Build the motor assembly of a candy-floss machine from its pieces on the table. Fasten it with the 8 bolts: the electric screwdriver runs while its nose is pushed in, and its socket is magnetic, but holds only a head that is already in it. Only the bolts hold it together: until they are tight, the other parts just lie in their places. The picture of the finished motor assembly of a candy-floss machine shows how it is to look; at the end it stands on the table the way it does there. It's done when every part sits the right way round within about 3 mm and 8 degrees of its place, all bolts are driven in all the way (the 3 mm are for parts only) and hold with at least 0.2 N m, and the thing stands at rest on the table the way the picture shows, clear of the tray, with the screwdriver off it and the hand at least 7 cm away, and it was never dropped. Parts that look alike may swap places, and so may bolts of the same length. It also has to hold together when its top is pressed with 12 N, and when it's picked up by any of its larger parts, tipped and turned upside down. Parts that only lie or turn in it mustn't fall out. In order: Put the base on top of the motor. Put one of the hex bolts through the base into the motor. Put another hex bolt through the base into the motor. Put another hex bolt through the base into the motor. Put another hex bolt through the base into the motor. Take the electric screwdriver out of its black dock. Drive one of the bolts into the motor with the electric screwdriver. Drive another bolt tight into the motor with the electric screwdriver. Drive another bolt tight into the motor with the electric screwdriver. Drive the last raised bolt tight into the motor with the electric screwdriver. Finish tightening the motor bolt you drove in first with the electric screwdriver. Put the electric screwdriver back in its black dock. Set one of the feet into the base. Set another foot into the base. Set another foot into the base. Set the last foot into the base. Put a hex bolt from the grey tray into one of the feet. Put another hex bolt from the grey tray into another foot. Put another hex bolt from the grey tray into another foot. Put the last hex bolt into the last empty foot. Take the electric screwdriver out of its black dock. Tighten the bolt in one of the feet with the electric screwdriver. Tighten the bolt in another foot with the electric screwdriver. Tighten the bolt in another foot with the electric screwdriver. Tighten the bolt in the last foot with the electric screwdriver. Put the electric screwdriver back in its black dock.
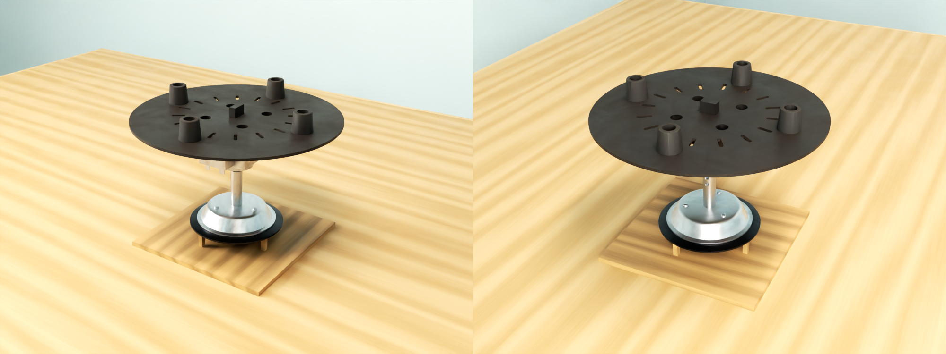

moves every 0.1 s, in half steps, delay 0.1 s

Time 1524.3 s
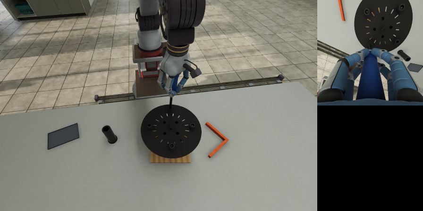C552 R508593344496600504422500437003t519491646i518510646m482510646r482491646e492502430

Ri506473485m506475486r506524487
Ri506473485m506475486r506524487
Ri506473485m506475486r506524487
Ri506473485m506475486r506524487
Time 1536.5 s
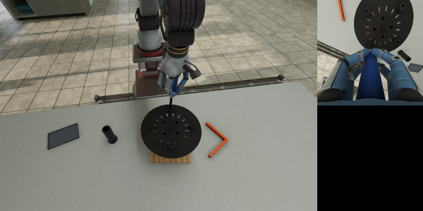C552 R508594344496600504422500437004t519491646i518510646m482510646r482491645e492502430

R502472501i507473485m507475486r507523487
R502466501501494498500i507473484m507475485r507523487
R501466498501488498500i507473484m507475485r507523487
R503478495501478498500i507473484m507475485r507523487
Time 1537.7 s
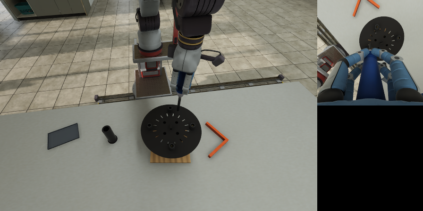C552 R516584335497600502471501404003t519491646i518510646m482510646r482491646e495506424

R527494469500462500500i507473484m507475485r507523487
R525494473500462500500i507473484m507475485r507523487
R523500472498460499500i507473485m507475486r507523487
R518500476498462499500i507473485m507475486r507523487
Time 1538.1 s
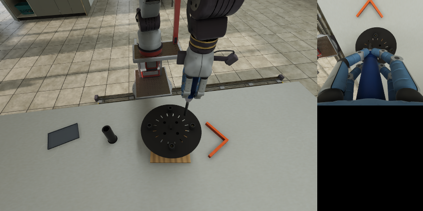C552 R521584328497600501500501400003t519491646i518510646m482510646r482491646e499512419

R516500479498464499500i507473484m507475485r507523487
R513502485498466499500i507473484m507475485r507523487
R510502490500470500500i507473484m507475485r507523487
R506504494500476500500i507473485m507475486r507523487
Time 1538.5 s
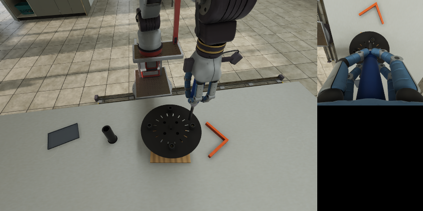C552 R524584325498600500525501403003t519491646i518510646m482510646r482491646e500515416

R501504498500484500500i507473485m507475486r507523487
R500500500498492499500i507473484m507475486r507523487
R500498500i507473484m507475485r507523487
R500498500500500500500i507473484m507475485r507523487
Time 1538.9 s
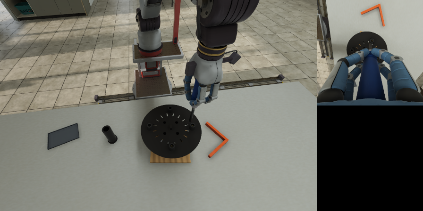C552 R524585324498600499533500406003t519491646i518510646m482510646r482491646e500515416

R500498500i507473484m507475486r507523487
Ri507473484m507475486r507523487
Ri507473484m507475486r507523487
Ri507473484m507475486r507523487
Ri507473484m507475486r507523487
Ri507473484m507475486r507523487
Ri507473484m507475486r507523487
Ri507473484m507475486r507523487
Ri507473484m507475486r507523487
Ri507473484m507475486r507523487
Ri507473484m507475486r507523487
Ri507473484m507475486r507523487
Ri507473484m507475486r507523487
Ri507473484m507475486r507523487
Ri507473484m507475486r507523487
Ri507473484m507475486r507523487
Ri507473484m507475486r507523487
Ri507473484m507475486r507523487
Ri507473484m507475486r507523487
Ri507473484m507475486r507523487
Ri507473484m507475486r507523487
Ri507473484m507475486r507523487
Ri507473484m507475486r507523487
Ri507473484m507475486r507523487
Ri507473484m507475486r507523487
Ri507473484m507475486r507523487
Ri507473484m507475486r507523487
Ri507473484m507475486r507523487
Ri507473484m507475486r507523487
Ri507473484m507475486r507523487
Ri507473484m507475486r507523487
Ri507473484m507475486r507523487
Ri507473484m507475486r507523487
Ri507473484m507475486r507523487
Ri507473484m507475486r507523487
Ri507473484m507475486r507523487
Ri507473484m507475486r507523487
Ri507473484m507475486r507523487
Ri507473484m507475486r507523487
Ri507473484m507475486r507523487
Ri507473484m507475486r507523487
Ri507473484m507475486r507523487
Ri507473484m507475486r507523487
Ri507473484m507475486r507523487
Ri507473484m507475486r507523487
Ri507473484m507475486r507523487
Ri507473484m507475486r507523487
Ri507473484m507475486r507523487
Ri507473484m507475486r507523487
Ri507473484m507475486r507523487
Ri507473484m507475486r507523487
Ri507473484m507475486r507523487
Ri507473484m507475486r507523487
Ri507473484m507475486r507523487
Ri507473484m507475486r507523487
Ri507473484m507475486r507523487
Ri507473484m507475486r507523487
Ri507473484m507475486r507523487
Ri507473484m507475486r507523487
Ri507473484m507475486r507523487
Ri507473484m507475486r507523487
Ri507473484m507475486r507523487
Ri507473484m507475486r507523487
Ri507473484m507475486r507523487
Ri507473484m507475486r507523487
Ri507473484m507475486r507523487
Ri507473484m507475486r507523487
Ri507473484m507475486r507523487
Ri507473484m507475486r507523487
Ri507473484m507475486r507523487
Ri507473484m507475486r507523487
Ri507473484m507475486r507523487
Ri507473484m507475486r507523487
Ri507473484m507475486r507523487
Ri507473484m507475486r507523487
Ri507473484m507475486r507523487
Ri507473484m507475486r507523487
Ri507473484m507475486r507523487
Ri507473484m507475486r507523487
R502500501i507473484m507475486r507523487
R510506499i507473484m507475486r507523487
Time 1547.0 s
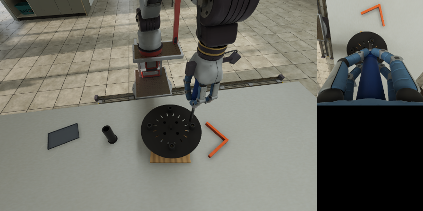C552 R524585324498600499533500405003t519491646i518510646m482510646r482491646e500515416

R516510495i507473484m507475486r507523487
R516512495497500501500i507473484m507475486r507523487
R511508497i507473484m507475486r507523487
R505504498i507473484m507475486r507523487
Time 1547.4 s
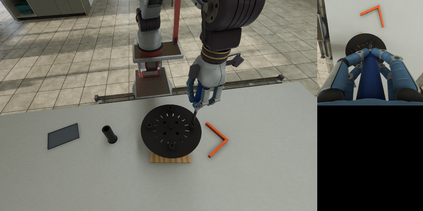C552 R527587324497600498533499406003t519491646i518510646m482510646r482491646e502516415

Ri507473484m507475486r507523487
Ri507473484m507475486r507523487
Ri507473484m507475486r507523487
Ri507473484m507475486r507523487
Ri507473484m507475486r507523487
Ri507473484m507475486r507523487
Ri507473484m507475486r507523487
Ri507473484m507475486r507523487
Ri507473484m507475486r507523487
Ri507473484m507475486r507523487
Ri507473484m507475486r507523487
Ri507473484m507475486r507523487
Ri507473484m507475486r507523487
Ri507473484m507475486r507523487
Ri507473484m507475486r507523487
Ri507473484m507475486r507523487
Ri507473484m507475486r507523487
Ri507473484m507475486r507523487
Ri507473484m507475486r507523487
Ri507473484m507475486r507523487
Ri507473484m507475486r507523487
Ri507473484m507475486r507523487
Ri507473484m507475486r507523487
Ri507473484m507475486r507523487
Ri507473484m507475486r507523487
Ri507473484m507475486r507523487
Ri507473484m507475486r507523488
Ri507473484m507475486r507523488
Ri507473484m507475486r507523487
Ri507473484m507475486r507523487
Ri507473484m507475486r507523487
Ri507473484m507475486r507523487
Ri507473484m507475486r507523487
Ri507473484m507475486r507523487
Ri507473484m507475486r507523487
Ri507473484m507475486r507523487
Ri507473484m507475486r507523487
Ri507473484m507475486r507523487
Ri507473484m507475486r507523487
Ri507473484m507475486r507523487
Ri507473484m507475486r507523487
Ri507473484m507475486r507523487
Ri507473484m507475486r507523487
Ri507473484m507475486r507523487
Ri507473484m507475486r507523487
Ri507473484m507475486r507523487
Ri507473484m507475486r507523487
Ri507473484m507475486r507523487
Ri507473484m507475486r507523487
R500500500i507473484m507475486r507523487
R501504503497500501500i507473484m507475486r507523487
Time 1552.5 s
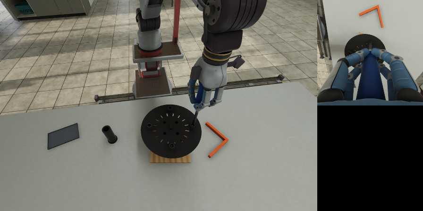C552 R528588323498600498533499405003t519491646i518510646m482510646r482491646e502516415

R501506503i507473484m507475486r507523487
R501504503i507473484m507475486r507523487
R500506500i507473484m507475486r507523487
R500504500i507473484m507475486r507523487
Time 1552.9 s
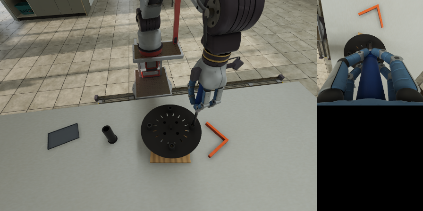C552 R528590324497600497533498405003t519491646i518510646m482510646r482491646e502515415

R500504500i507473484m507475486r507523487
R499504502i507473484m507475486r507523487
R499504502i507473484m507475486r507523487
R498502499i507473484m507475486r507523487
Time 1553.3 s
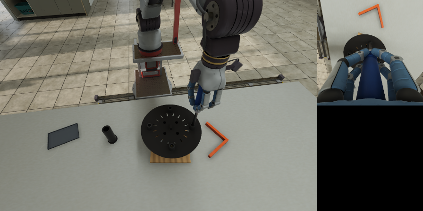C552 R528591324497600497533498406003t519491646i518510646m482510646r482491646e502516415

R498504499i507473484m507475486r507523487
R500506500i507473484m507475486r507523487
R500498500i507473484m507475486r507523487
Ri507473484m507475486r507523487
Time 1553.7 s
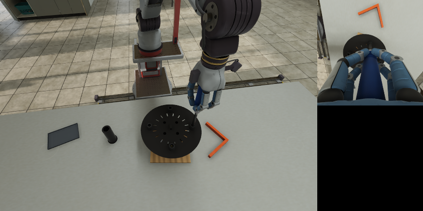C552 R527591324497600497533498406003t519491646i518510646m482510646r482491646e502516415

Ri507473484m507475486r507523487
Ri507473484m507475486r507523487
Ri507473484m507475486r507523487
Ri507473484m507475486r507523487
Ri507473484m507475486r507523487
Ri507473484m507475486r507523487
Ri507473484m507475486r507523487
R500498500500504500500i507473484m507475486r507523487
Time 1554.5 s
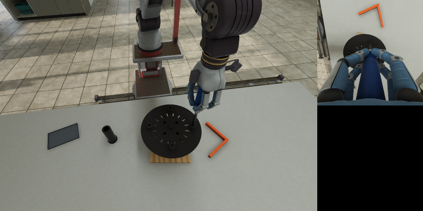C552 R527591324497600497533498406003t519491646i518510646m482510646r482491646e502516415

R502500501500516500500i507473484m507475486r507523487
R502500501500530500500i507473484m507475486r507523487
R502500501500536500500i507473484m507475486r507523487
R501502503501536498500i507473484m507475486r507523487
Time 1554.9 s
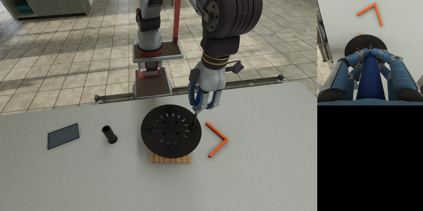C552 R528591324497600497518498402003t519491646i518510646m482510646r482491646e502516415

R499500502499536497500i507473484m507475486r507523487
R497498501498538499500i507473484m507475486r507523487
R498498499500538500500i507473484m507475486r507523487
R498500499500536500500i507473484m507475486r507523487
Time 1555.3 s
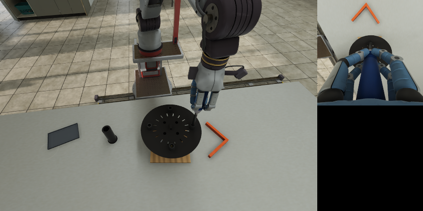C552 R528592324497600498490498401003t519491646i518510646m482510646r482491646e502516415

R499502497500536500500i507473484m507475486r507523487
R501502498500536500500i507473484m507475486r507523487
R502504497500536500500i507473484m507475486r507523487
R503502499498538499500i507473484m507475486r507523487
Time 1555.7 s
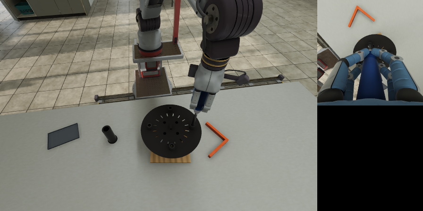C552 R528592324497600499463498407003t519491646i518510646m482510646r482491646e502517414

R503502499498538499500i507473484m507475486r507523487
R502500501498536499500i507473484m507475486r507523487
R500500500501536498500i507473484m507475486r507523487
R500500500501532498500i507473484m507475486r507523487
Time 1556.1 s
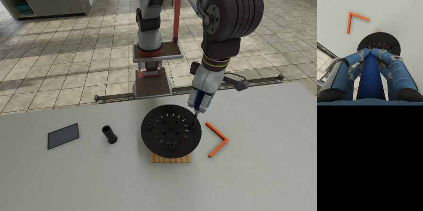C552 R528592324497600499439498421003t519491646i518510646m482510646r482491646e502517414

R500500500498520499500i507473484m507475486r507523487
Ri507473484m507475486r507523487
Ri507473484m507475486r507523487
Ri507473484m507475486r507523487
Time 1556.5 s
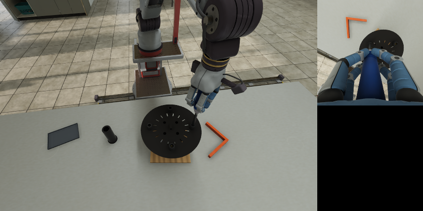C552 R528592324498600500429498429003t519491646i518510646m482510646r482491646e502517414

Ri507473484m507475486r507523487
Ri507473484m507475486r507523487
Ri507473484m507475486r507523487
Ri507473484m507475486r507523487
Ri507473484m507475486r507523487
Ri507473484m507475486r507523487
Ri507473484m507475486r507523487
Ri507473484m507475486r507523487
Ri507473484m507475486r507523487
Ri507473484m507475486r507523487
Ri507473484m507475486r507523487
Ri507473484m507475486r507523487
Ri507473484m507475486r507523487
Ri507473484m507475486r507524487
Ri507473484m507475486r507524487
Ri507473484m507475486r507523487
Ri507473484m507475486r507523487
Ri507473484m507475486r507524487
Ri507473484m507475486r507524487
Ri507473484m507475486r507524487
Ri507473484m507475486r507524487
Ri507473484m507475486r507524487
Ri507473484m507475486r507524487
Ri507473484m507475486r507524487
Ri507473484m507475486r507524487
Ri507473484m507475486r507524487
Ri507473484m507475486r507524487
Ri507473484m507475486r507524487
Ri507473484m507475486r507524487
Ri507473484m507475486r507524487
Ri507473484m507475486r507524487
Ri507473484m507475486r507524487
Ri507473484m507475486r507524487
Ri507473484m507475486r507524487
Ri507473484m507475486r507524487
Ri507473484m507475486r507524487
Ri507473484m507475486r507524487
Ri507473484m507475486r507524487
Ri507473484m507475486r507524487
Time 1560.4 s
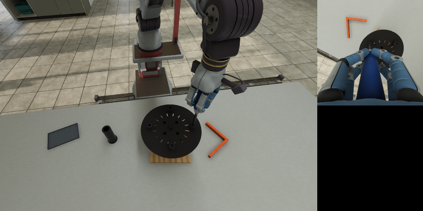C552 R528592324498600500429498429003t519491646i518510646m482510646r482491646e502517414

Ri507473484m507475486r507524487
Ri507473484m507475486r507524487
Ri507473484m507475486r507524487
Ri507473484m507475486r507524487
Ri507473484m507475486r507524487
Ri507473484m507475486r507524487
Ri507473484m507475486r507524487
Ri507473484m507475486r507524487
Ri507473484m507475486r507524487
Ri507473484m507475486r508524486
Ri507473484m507476486r508524486
Ri507473484m507476486r508524486
Ri507473484m507475486r508524486
Ri507473484m507475486r508524486
Ri507473484m507475486r508524486
Ri507473484m507476486r508524486
Ri507473484m507476486r508524486
Ri507473484m507476486r508524486
Ri507473484m507475486r508524486
Ri507473484m507476486r508524486
Ri507473484m507476486r508524486
Ri507473484m507476486r508524486
Ri507473484m507476486r508524486
Ri507473484m507476486r508524486
Ri507473484m507476486r508524486
Ri507473484m507476486r508524486
Ri507473484m507476486r508524486
Ri507473484m507476486r508524486
Ri507473484m507476486r508524486
Ri507473484m507476486r508524486
Ri507473484m507476486r508524486
Ri507473484m507476486r508524486
Ri507473484m508476486r508524486
Ri507473484m508476486r508524486
Ri507473484m508476486r508524486
Ri507473484m508476486r508524486
Ri507473484m508476486r508524486
Ri507473484m508476486r508524486
Ri507473484m508476486r508524486
Ri507473484m508476486r508524486
Ri507473484m508476486r508524486
Ri507473484m508476486r508524486
Ri507473484m508476486r508524486
Ri507473484m508476486r508524486
Ri507473484m508476486r508524486
Ri507473484m508476486r508524486
Ri507473484m508476486r508524486
Ri507473484m508476486r508524486
Ri507473484m508476486r508524486
Ri507473484m508476486r508524486
Ri507473484m508476486r508524486
Ri507473484m508476486r508524486
Ri507473484m508476486r508524486
Ri507473484m508476486r508524486
Ri507473484m508476486r508524486
Ri507473484m508476486r508524486
Ri507473484m508476486r508524486
Ri508473484m508476486r508524486
Ri508473484m508476486r508524486
Ri508473484m508476486r508524486
Ri508473484m508476486r508524486
Rt497517491i508473484m508476486r508524486
Ri508473484m508476486r508524486
Ri508473484m508476486r508524486
Ri508473484m508476486r508524486
Ri508473484m508476486r508524486
Ri508473484m508476486r508524486
Ri508473484m508476486r508524486
Ri508473484m508476486r508524486
Ri508473484m508476486r508524486
Ri508473484m508476486r508524486
Ri508473484m508476486r508524486
R500502500i508473484m508476486r508524486
R500506500i508473484m508476486r508524486
R500508500i508473484m508476486r508524486
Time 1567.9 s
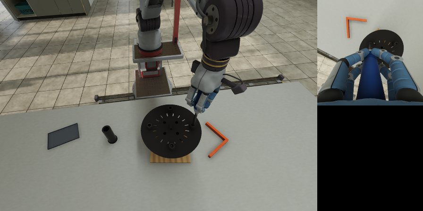C552 R528592324498600499429498429003t519491646i518510646m482510645r482491646e502517414

R500510500i508473484m508476486r508524486
Ri508473484m508476486r508524486
R498508499i508473484m508476486r508524486
R498510499i508473484m508476486r508524486
